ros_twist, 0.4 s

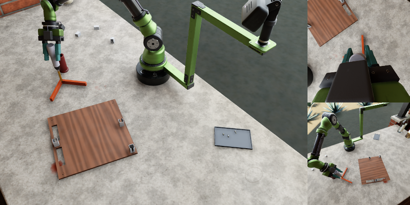R 402 -200 176, 37 43 -82, 76 -64 1, 39. Camera 659 857 970, -41 -54 -74, -79 61 0

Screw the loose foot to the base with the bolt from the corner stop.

twist: {linear: {x: -0.001, y: -0.002, z: -0.008}, angular: {x: 0.00, y: 0.00, z: 0.00}}
gripper: {position: 0.029}
